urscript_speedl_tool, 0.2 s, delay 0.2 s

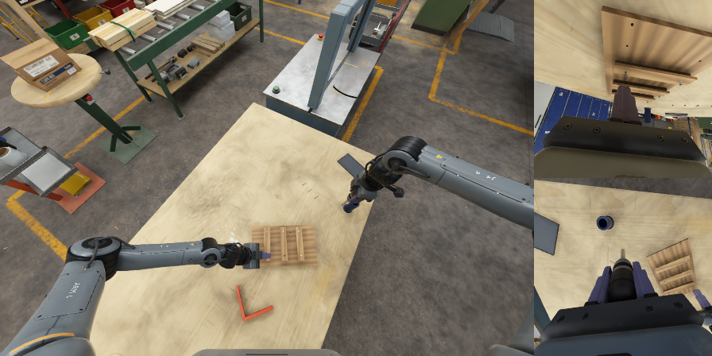R 344 663 245, 1 100 1, -27 1 -96, 35. L 0 856 35, 66 75 3, -3 -1 100, 0. Base. Head 0 64. Camera 934, 0 90 44, 100 0 0

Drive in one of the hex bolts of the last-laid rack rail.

speedl(in_tool([-0.191, 0.123, 0.025, 0.01, -0.01, 0.27]), a=5) # right
rq_move(186) # right
speedl(in_tool([0.000, 0.000, 0.000, 0.00, 0.00, 0.00]), a=5) # left
rq_move(255) # left
set_base([0.000, 0.000, 0.00])
set_head([0.00, 0.00])
